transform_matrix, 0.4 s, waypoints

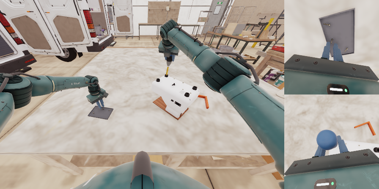R 733 -178 321, 54 -30 -79, -49 -87 0, 36. L 582 294 36, 0 0 -100, -79 62 0, 12. Base. Head 0 40. Camera 113 0 536, 77 0 -64, 0 -100 0
right matrix: 0.686 -0.489 0.539 0.733 -0.388 -0.872 -0.298 -0.178 0.616 -0.005 -0.788 0.321; gripper: 0.036
left matrix: -0.616 -0.788 0.000 0.582 -0.788 0.616 -0.003 0.294 0.003 -0.001 -1.000 0.036; gripper: 0.012
base: 0.000 0.000 0.000
head: 0.001 0.698

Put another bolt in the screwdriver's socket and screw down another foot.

right matrix: 0.688 -0.490 0.535 0.734 -0.389 -0.872 -0.298 -0.179 0.612 -0.003 -0.791 0.315; gripper: 0.026
left matrix: -0.615 -0.788 -0.001 0.582 -0.788 0.615 -0.003 0.294 0.003 0.000 -1.000 0.035; gripper: 0.013
